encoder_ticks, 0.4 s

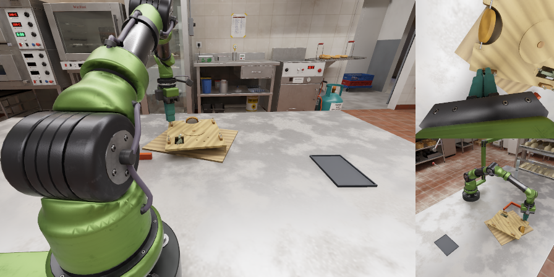R joints 8 55 18 60 -39 80 -136, 563 6 63, 0 0 -100, -85 -53 0, 6. Camera -174 -122 314, 90 -2 -43, -3 -100 -1
2144,2671,2255,2725,1608,2960,498,6

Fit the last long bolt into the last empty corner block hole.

2108,2668,2183,2719,1672,2958,870,7
